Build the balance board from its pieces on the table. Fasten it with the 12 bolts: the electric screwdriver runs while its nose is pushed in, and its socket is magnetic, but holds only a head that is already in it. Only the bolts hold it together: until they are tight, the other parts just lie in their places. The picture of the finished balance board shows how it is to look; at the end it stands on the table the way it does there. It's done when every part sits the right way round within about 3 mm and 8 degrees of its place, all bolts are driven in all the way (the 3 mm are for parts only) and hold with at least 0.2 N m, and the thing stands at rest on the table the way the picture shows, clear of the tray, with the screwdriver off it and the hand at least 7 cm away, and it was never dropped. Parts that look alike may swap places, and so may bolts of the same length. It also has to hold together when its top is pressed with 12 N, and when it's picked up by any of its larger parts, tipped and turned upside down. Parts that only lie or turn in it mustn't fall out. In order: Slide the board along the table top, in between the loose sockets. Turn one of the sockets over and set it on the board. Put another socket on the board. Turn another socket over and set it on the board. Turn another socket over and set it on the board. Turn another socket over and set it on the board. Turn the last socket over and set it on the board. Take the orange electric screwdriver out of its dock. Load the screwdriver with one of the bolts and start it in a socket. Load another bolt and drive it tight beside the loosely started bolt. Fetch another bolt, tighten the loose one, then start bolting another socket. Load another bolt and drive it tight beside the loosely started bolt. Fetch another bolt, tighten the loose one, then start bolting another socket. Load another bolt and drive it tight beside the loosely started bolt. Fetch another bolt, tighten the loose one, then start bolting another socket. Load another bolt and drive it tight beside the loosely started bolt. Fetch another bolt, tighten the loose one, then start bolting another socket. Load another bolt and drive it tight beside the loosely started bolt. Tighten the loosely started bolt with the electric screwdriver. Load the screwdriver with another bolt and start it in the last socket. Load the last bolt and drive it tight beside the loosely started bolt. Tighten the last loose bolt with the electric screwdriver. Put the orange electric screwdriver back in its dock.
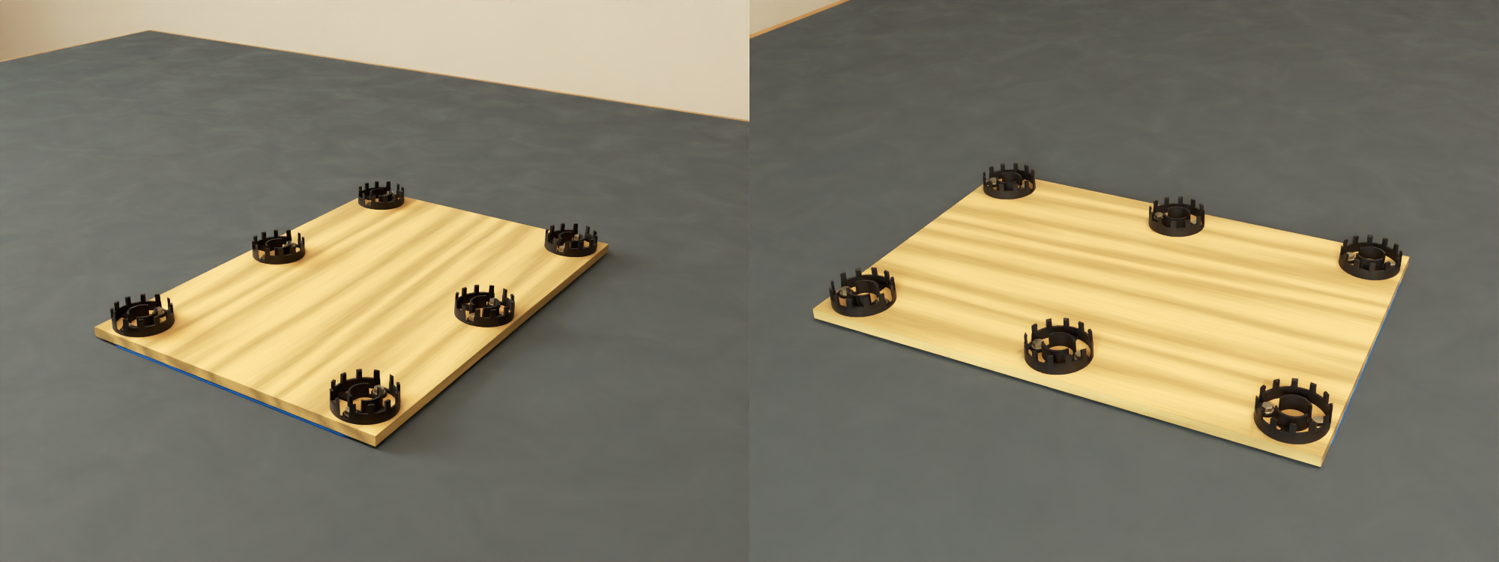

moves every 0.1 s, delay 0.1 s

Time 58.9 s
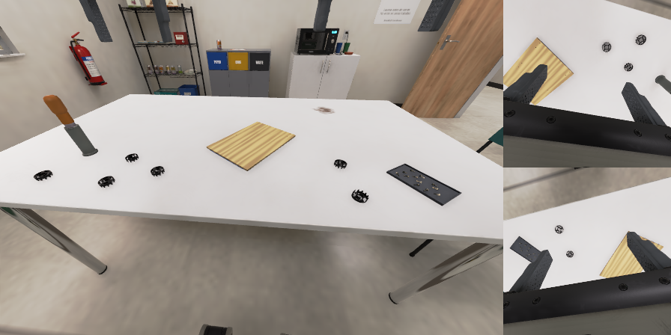C540 R531498312500600500400500508110e578477269 L441502348500600500400500508110e423480286 E505539

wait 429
E497509
E489529
E482548
E481552
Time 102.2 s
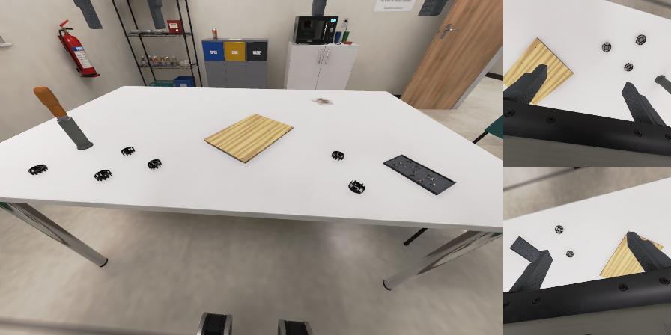C542 R530497313500600500400500507110e578476271 L440501347500600500400500506110e422479286 E503545

E486537
hold
hold
hold
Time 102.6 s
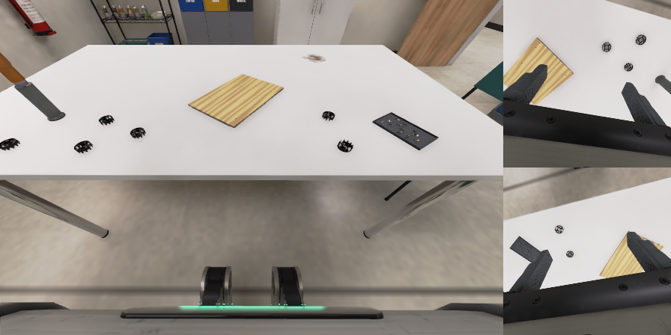C552 R528495317500600500400500501110e579474278 L436499346500600500400500500110e423477283 E500552

hold
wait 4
R500496500 L500496500e500496500
R500489500e500489500 L500489500e500489500
R500482500e500482500 L500482500e500482500
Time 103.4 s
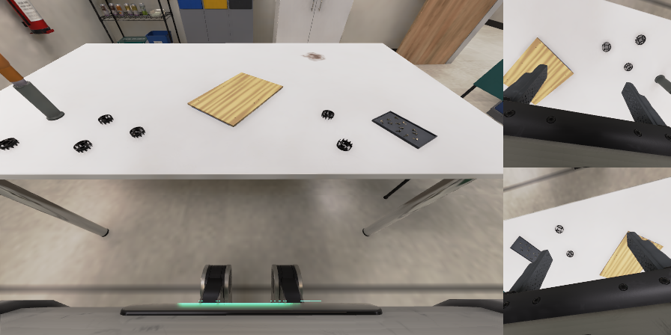C552 R528494318500600500400500500110e578473279 L436498346500600500400500500110e423477283 E500552

R500477500e500476500 L500477500e499476500
R500473500e501471500 L500472500e499471500
R500470500e501468501 L500469500e498468500
R500468500e503466502 L500469500e496465500
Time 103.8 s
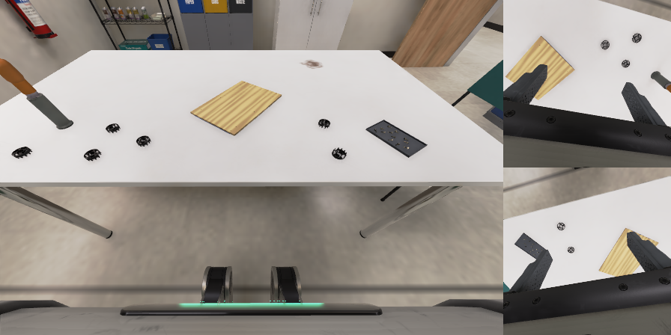C552 R528487320500600500400500500110e578467280 L436491348500600501400500500110e424471285 E500552

R499470500e505465503 L500470501e494464501
R499473500e507467505 L500472502e492465502
R500478500e509471507 L501477502e489468502
R500485500e510477508 L501484502e488473502
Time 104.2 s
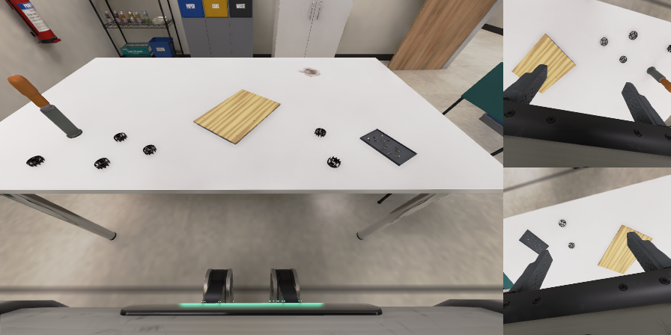C552 R529487320499600501400499501110e577469279 L437491348500600502400500500110e427474286 E500552

R500492501e509485507 L500492502e489481502
hold
hold
hold
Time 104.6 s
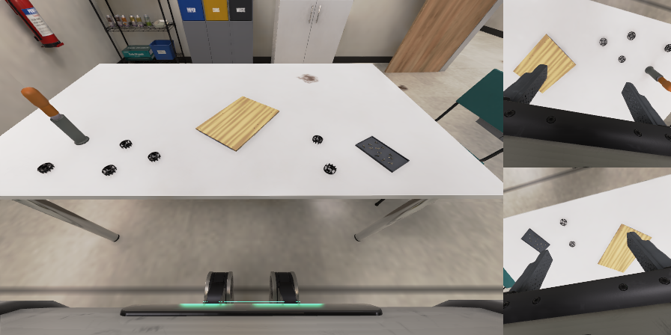C552 R525497318500600500400500499110e576476279 L433501345500600500400500499110e420479282 E500552

hold
hold
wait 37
B503500498
R503500499500501500500 L503500502500501500500 B513500489
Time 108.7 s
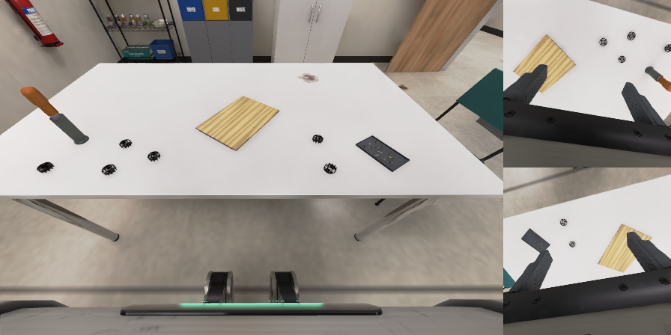C552 R525496318500600500400500499110e576475279 L433500345500600500400500499110e421479282 E500552

R508501498500502500500 L510500506500502500500 B528499477
R513502499499504500500 L518502511499504500500e518499508 B541499467
R515501499499505500500 L520502512499505500500 B551498460
R512500497500504500500 L516500509500504500500e522500507 B556498455
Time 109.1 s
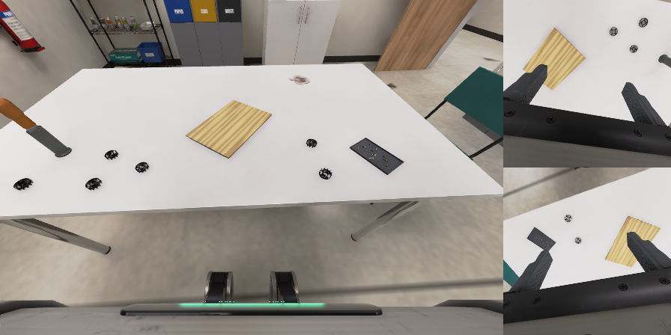C552 R533495317500600500400500504110e583474278 L442499349500600500400500504110e429478287 E500552

R508500497 L511500506 B555498455
R504500499500501500500 L505500503500501501500 B550498460
R498499499500500500500 L498500498500500500500 B540498467
R493499501500498500500 L491499494501498500500 B527499477
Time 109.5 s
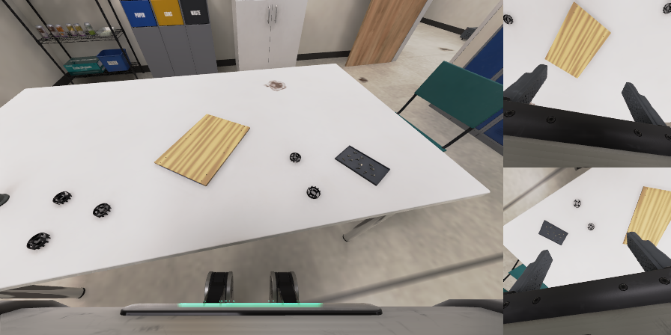C552 R538495321500600500401500511110e587474280 L450499359500600499401500511110e438478298 E500552

R489499502500496500500 L484498490501496500500e478496491 B512500490
R485498502500495500500 L480498488500495500500
R485499502501496500500 L481499490500496500500
R492500502501498500500 L489500494500498500500
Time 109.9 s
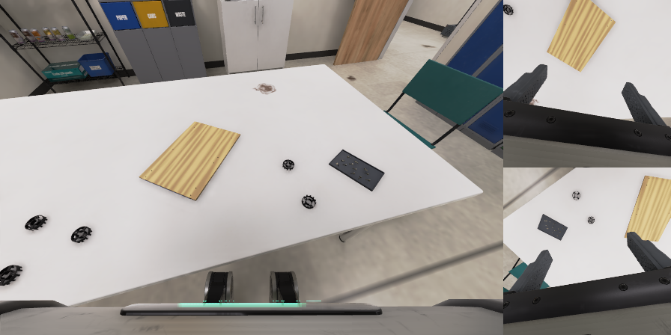C552 R529496317500600500400500502110e580475279 L438500347500600500400500501110e425478283 E500552

R498501502500499500500 L496500498500499500500e491502498
hold
hold
R499500500
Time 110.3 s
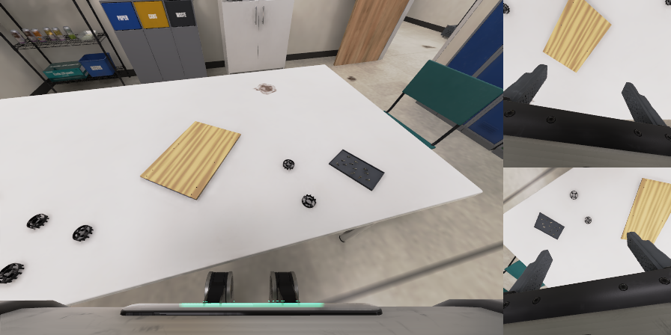C552 R528496318500600500400500500110e579475280 L436500347500600500400500500110e423478284 E500552

hold
hold
hold
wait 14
L499505501500498500500
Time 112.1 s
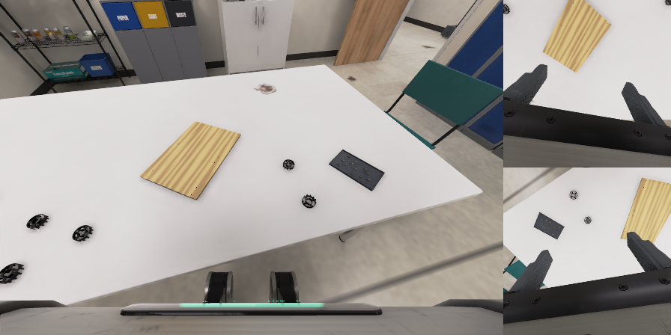C552 R528496318500600500400500500110e579475280 L436500347500600500400500500110e423479284 E500552

L498512502500496500500
L496521505500493500500
L495530508500490500500
L494538510500487500500
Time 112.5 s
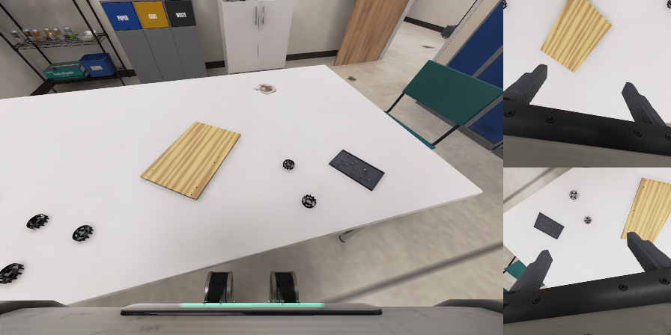C552 R528496318500600500400500500110e579475280 L435507348499600500400499492110e418481284 E500552

L493544511500484500500
L493547511500483500500
L493547511500483500500
L493547511501484500500
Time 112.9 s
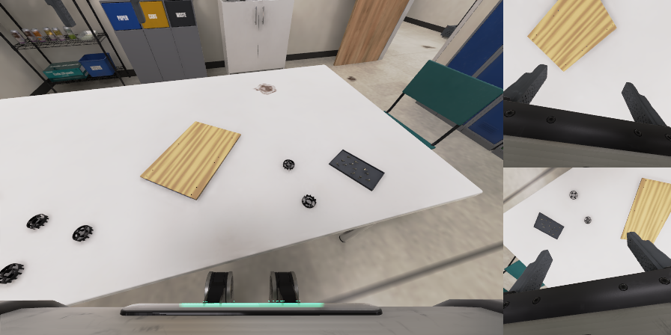C552 R528496318500600500400500500110e579475280 L432527353499600499405499468110e412487286 E500552

L493547510501484499500e485524507
L493548509500484499500
L494548510500484500500e490524509
L494547510501483500500
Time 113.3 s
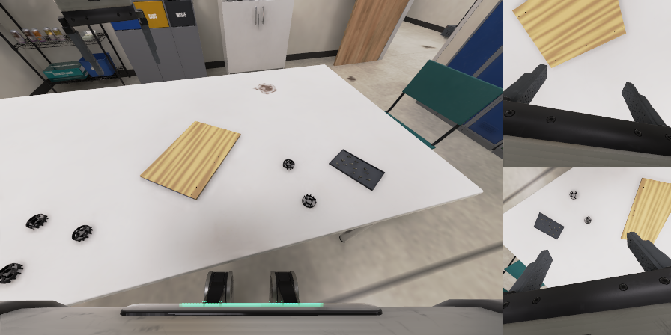C552 R528496318500600500400500500110e579475280 L429548358500600499416500445110e407497290 E500552

L492548509500483500500
L492549510500484500500
L493548511501484500500
L494548510501484500500
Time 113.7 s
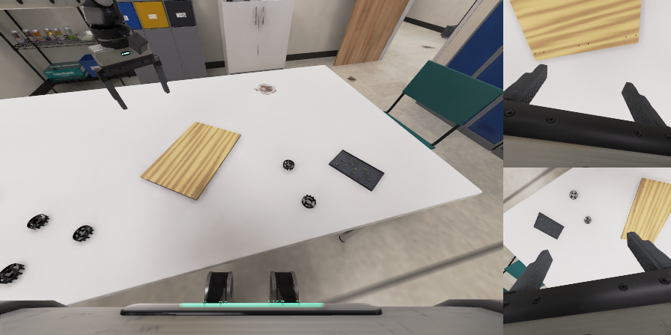C552 R528497318500600500400500500110e579476280 L426568361500600499431500428110e406505293 E500552

L494547510500484500500e503530510
L493546510500485500500
L493544508500486500500
L495536507501490500500
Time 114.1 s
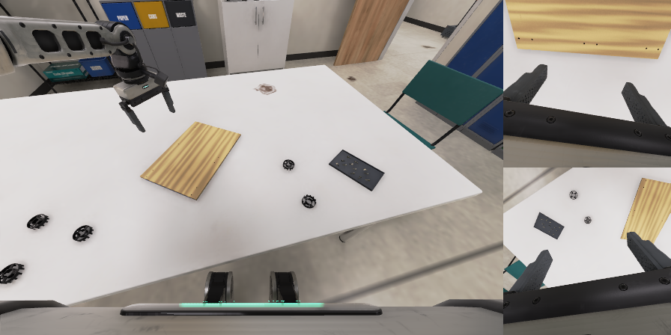C552 R528497318500600500400500500110e579475280 L423589366500600499450499413110e408518297 E500552

L497527505501493500500
L498517503
L500509501500499500500
L501504500
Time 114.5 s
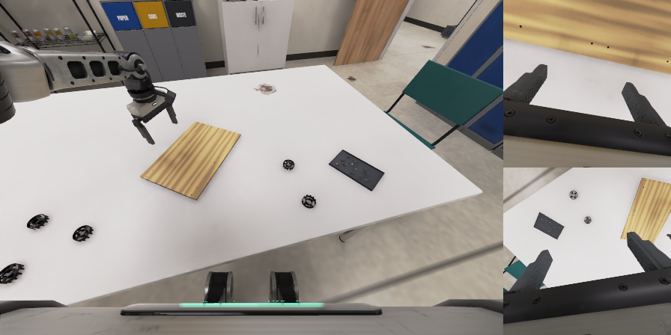C552 R528497318500600500400500500110e579475280 L422601368500600500461500408110e410525300 E500552

L500502499
L500501499
L500501500
hold
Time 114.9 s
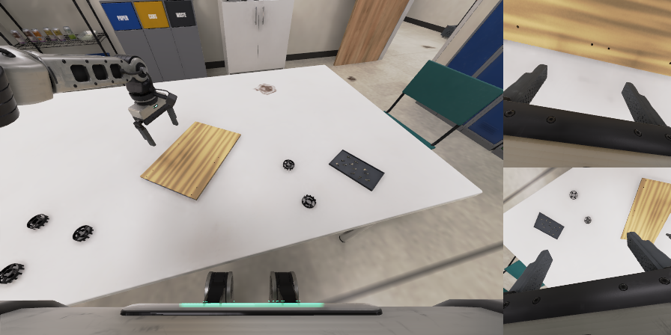C552 R528497318500600500400500500110e579475280 L422603368500600500461500408110e410526300 E500552

hold
L500500500
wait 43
L500502500
L500506499
L500512499
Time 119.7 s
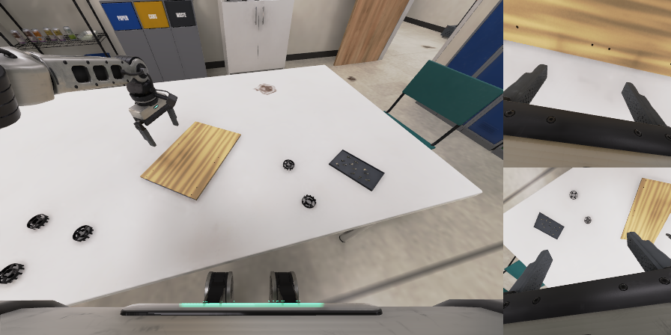C552 R528497318500600500400500500110e579475280 L422603368500600500461500408110e410526300 E500552

L500517498500499500500
L501517498
L501515499
L502512499
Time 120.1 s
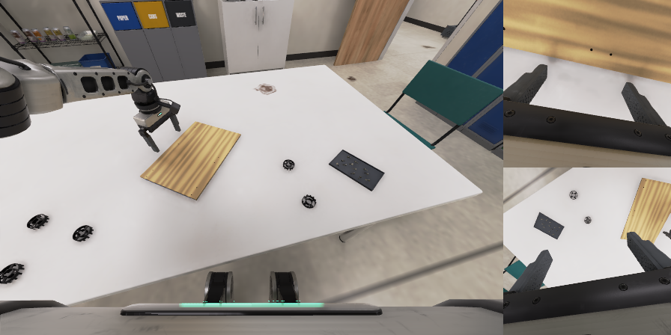C552 R528497318500600500400500500110e579475280 L422611367500600500462500408110e411531300 E500552

L503507499
L504504498
L504502498
L503501497
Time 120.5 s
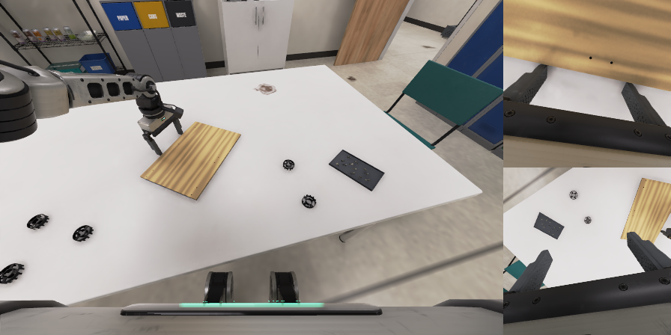C552 R528497318500600500400500500110e579475280 L424613366500600500462500408110e411531300 E500552

L503500497
L503500496
L504500496
L505500495
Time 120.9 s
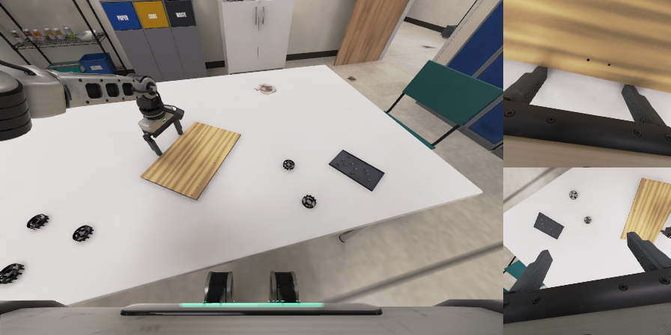C552 R528497318500600500400500500110e579475280 L424613365500600500462500408110e410530300 E500552

L506500495
hold
hold
hold
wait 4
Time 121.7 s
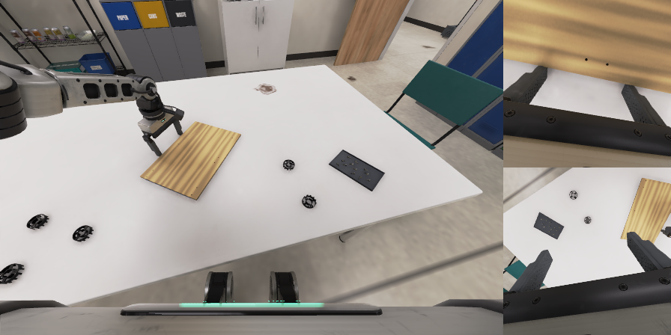C552 R528497318500600500400500500110e579475280 L424613365499600501462501408110e410530299 E500552

L508501495
L509501494
L510501492
L512501489
L516501485
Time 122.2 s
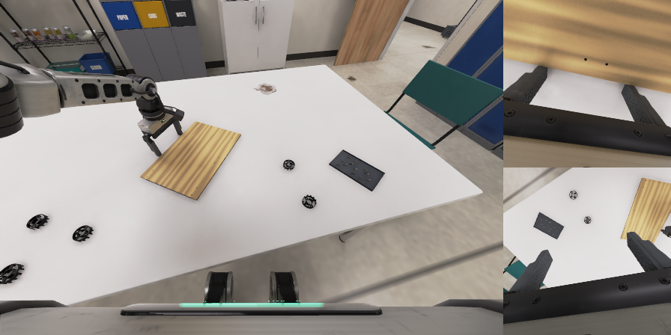C552 R528497318500600500400500500110e579475280 L424613364498600502462501408110e409529299 E500552

L519501483497500498500
L521501481
L523500479e492500495
L524500479
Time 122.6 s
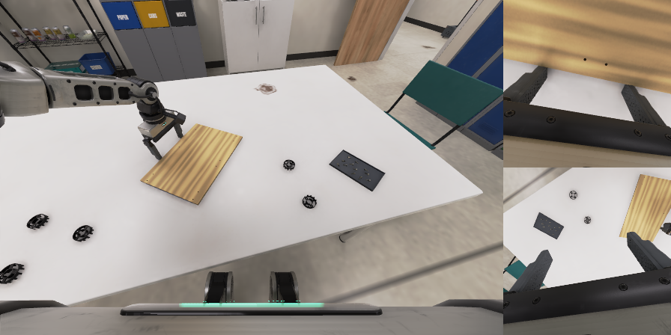C552 R528497318500600500400500500110e580475279 L426613360497600502462501408110e407527297 E500552

L525500479
L525500479
L524500479
L524500478
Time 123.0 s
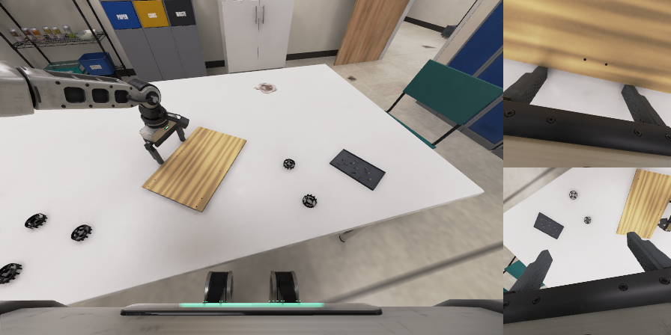C552 R528496318500600500400500500110e579475279 L430612354497600502462501408110e403525295 E500552

L524500478
L524500479
L524500479
L523500478
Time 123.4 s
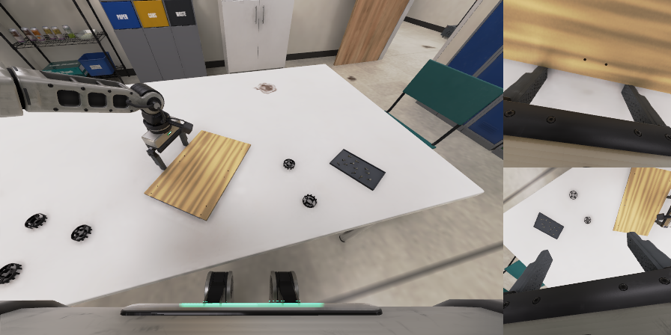C552 R528496318500600500400500500110e579475279 L434612348497600502462501408110e401523294 E500552

L523500478e496502498
Re502498500 L523500479
L523500479
L522500480
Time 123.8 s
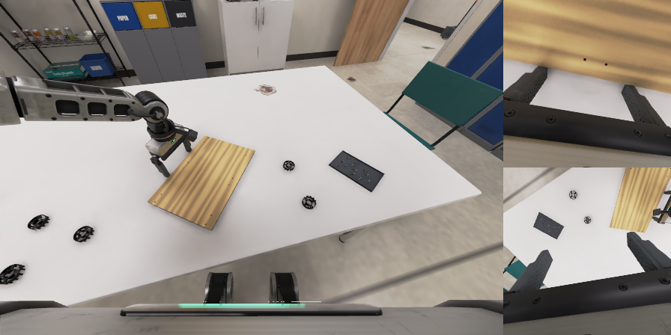C552 R528498318500600500400500500110e580476280 L439614342497600502462501407110e399525292 E500552

L520500481
L519500484
L518500486
L517500488
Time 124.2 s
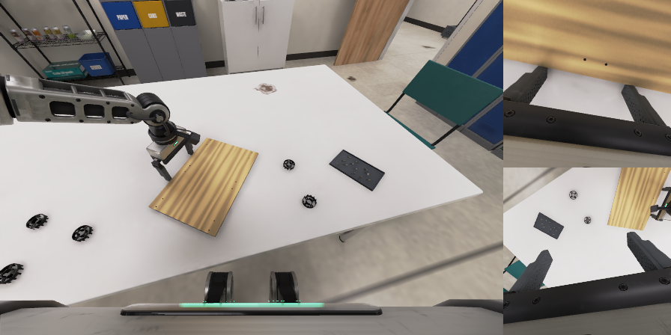C552 R528496318500600500400500500110e579475279 L441613338497600502462501407110e399523291 E500552

L515500489
hold
hold
hold
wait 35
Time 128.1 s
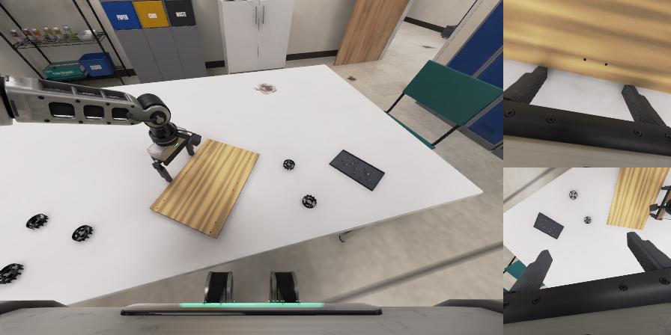C552 R528496318500600500400500500110e579475279 L442613337497600502462501407110e398523291 E500552

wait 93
R502502500500501500500
R502507501500503500500 L511500494
R502515502500507500500e505499496 L510500495
R503526504500512500500e509499495 L508500496
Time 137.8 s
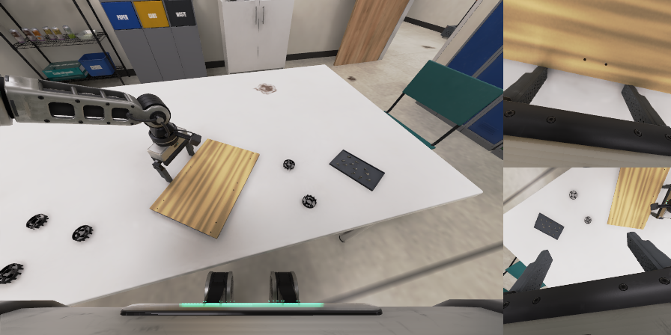C552 R528499319500600500400500504110e580475279 L442613337497600502462501407110e398523291 E500552

R503535506500516501500 L505500497
R503543509500519501500 L502499499
R504547510500522500500e511510504 L499499500
R503547511500523500500 L496498502
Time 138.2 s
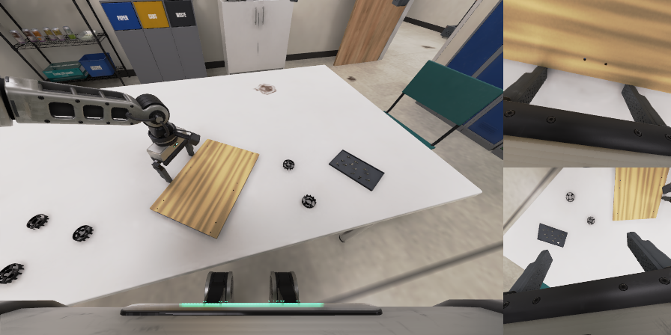C552 R529513322500600500403500526110e584478280 L441613337499600500462500407110e398524291 E500552

R502547512500522500500 L494495503
R502549512500522500500 L495491503
R502551511500522500500 L497486501
R501550511500522500500 L501480498
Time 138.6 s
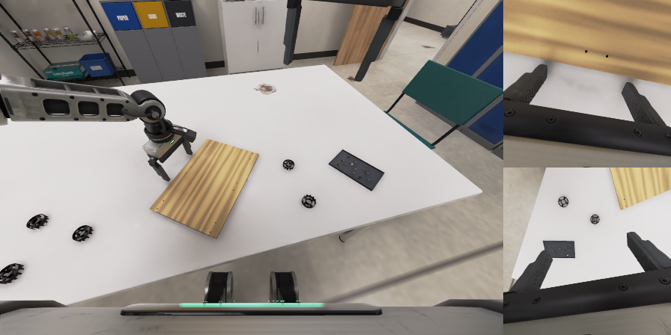C552 R530537327500600500420500561110e588485285 L439610338500600499462499408110e396523290 E500552

R500550511501523500500 L505477495
R500550511501523500500 L510474490
R501549511500522500494e495513512 L516473484
R502549511500522500500 L521474478
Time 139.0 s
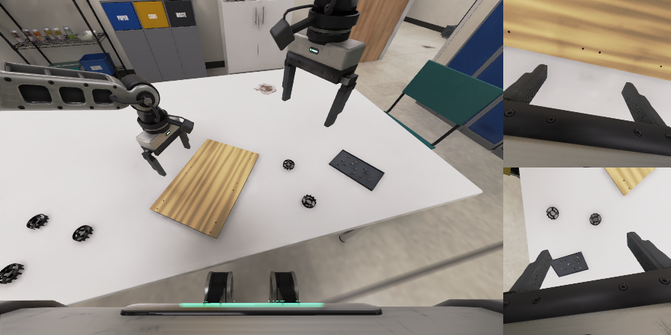C552 R530560332500600500446500584110e586491290 L442599335500600500462500408110e395517287 E500552

R502549510501522500487 L523477475
R502549509501523501500e497524515 L522482476
R502549509500522501488 L519487480
R503548509500521500500e499532514 L514492486
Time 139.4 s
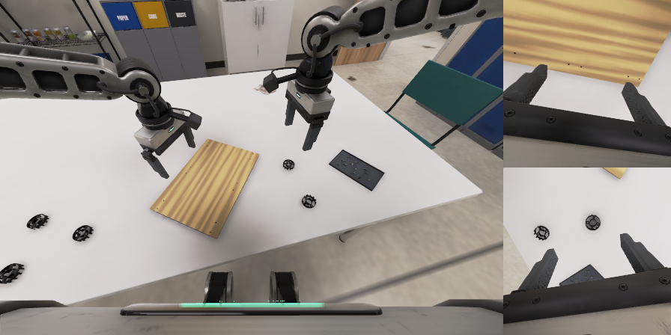C552 R531582337500600500478500598081e584501297 L452590325500600500462500408110e395513287 E500552

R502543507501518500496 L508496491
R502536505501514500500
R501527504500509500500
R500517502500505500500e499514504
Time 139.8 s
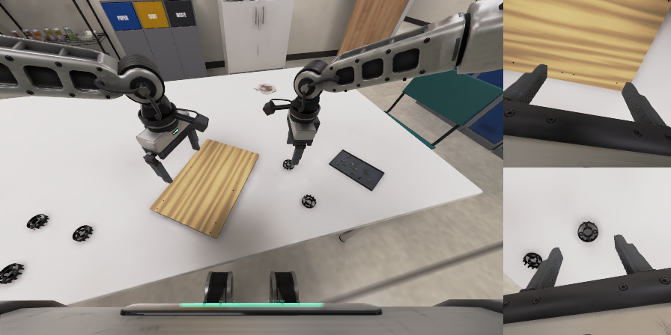C552 R532598339500600500501500600076e583510301 L455588321500600500462499408110e395512287 E500552

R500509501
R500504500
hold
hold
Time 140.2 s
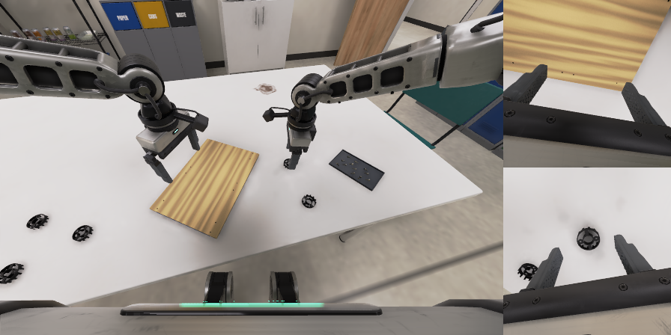C552 R532604340500600500506500600076e582514302 L455588321500600499462499408110e395512287 E500552

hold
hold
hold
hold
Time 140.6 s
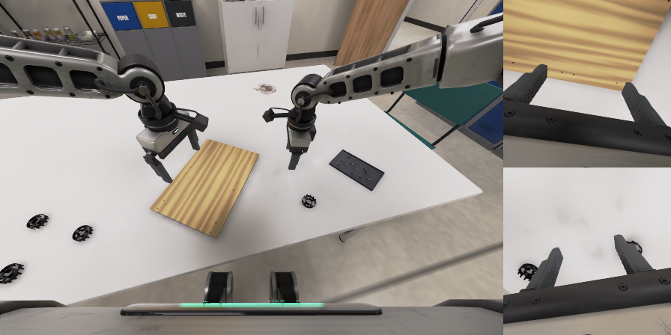C552 R532604340500600500506500600076e582514302 L455588321500600499462499408110e395512287 E500552

hold
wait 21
R500499500
R500496500
R499493500
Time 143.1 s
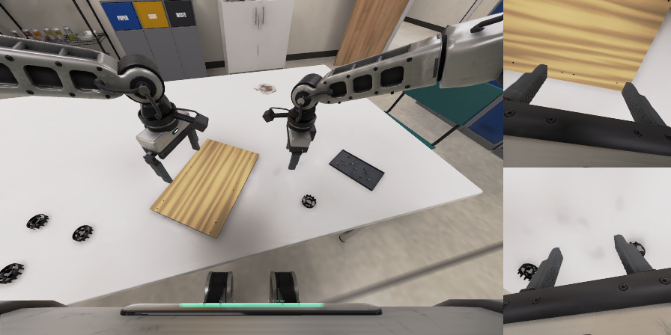C552 R532603340500600500506500600076e583514302 L455588321500600499462499408110e395512287 E500552

R499494500
R500497500
R501500500
R501502500
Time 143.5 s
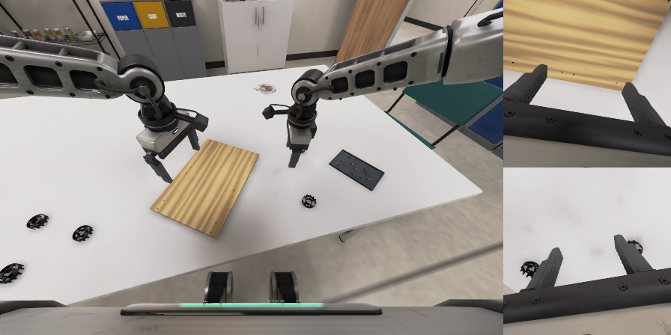C552 R532601340500600500506500600076e583513301 L455588321500600499462499408110e395512287 E500552

R500505500
R500507500
hold
hold
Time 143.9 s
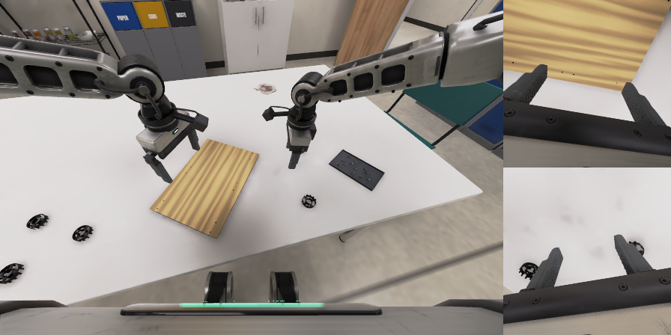C552 R532603340500600500506500600076e583514302 L455588321500600499462499408110e395512287 E500552

hold
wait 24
R500499500
R500495500
R500493500
